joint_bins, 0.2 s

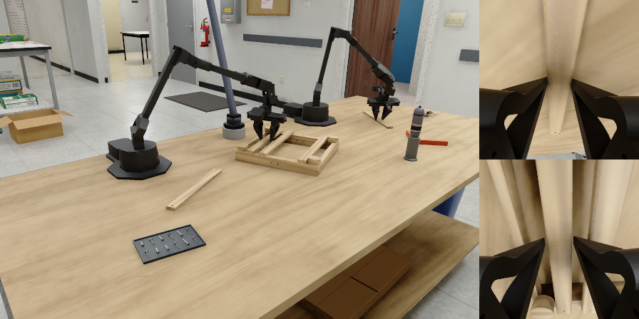R joints 71 30 80 0 70 138, 217 -15 50, 0 -1 -100, 92 39 -1, 36. L joints -40 9 123 -18 53 -63, 269 709 15, -21 14 -97, -57 -82 0, 28. Camera 1199 -961 512, -71 59 -37, 64 77 0

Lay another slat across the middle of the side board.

128 123 126 129 134 127 139 128 120 126 130 136 125 70
